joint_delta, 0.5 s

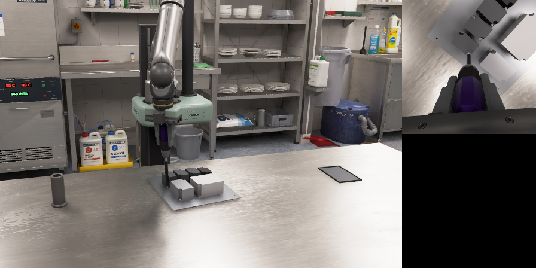R joints -1 35 -18 111 19 42 10, 498 -100 179, -6 5 -100, 63 78 1, 31. Torso joints 585. Base. Camera 1755 -408 595, -91 31 -29, 32 95 2

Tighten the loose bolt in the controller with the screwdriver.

R404449485534474482599469
